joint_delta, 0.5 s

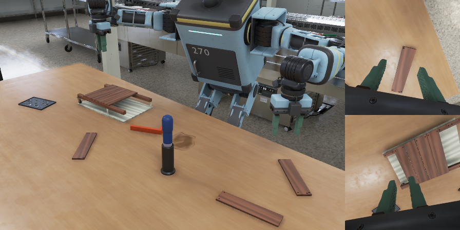R joints 122 71 -69 111 -81 111 -124, 436 -388 254, -1 0 -100, 25 97 0, 24. L joints 111 72 -78 91 -93 93 -125, 500 492 124, 0 0 -100, -59 81 0, 60. Torso joints 364. Base. Camera 1431 700 619, -74 -51 -44, -57 82 0

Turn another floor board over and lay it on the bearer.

R500501500500500500499500 L500500500502500500501500 B497532494
